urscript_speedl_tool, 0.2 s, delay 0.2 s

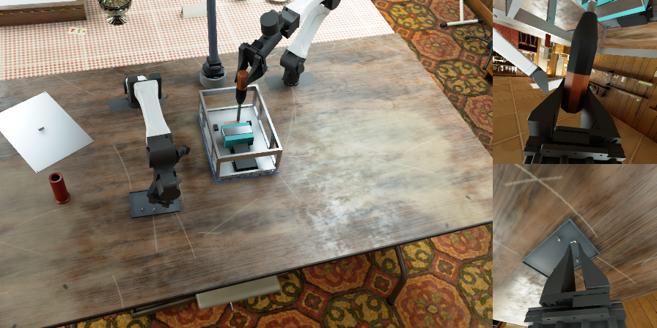R -120 1279 900, 0 100 0, 96 0 -26, 13. L 84 1104 1229, -58 33 -75, 79 0 -61, 34. Camera 2071, 7 78 63, 100 -9 0

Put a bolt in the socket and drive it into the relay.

speedl(in_tool([-0.003, 0.004, -0.003, -0.01, -0.01, 1.60]), a=5) # right
rq_move(211) # right
speedl(in_tool([0.000, 0.000, 0.000, 0.00, 0.00, 0.00]), a=5) # left
rq_move(174) # left
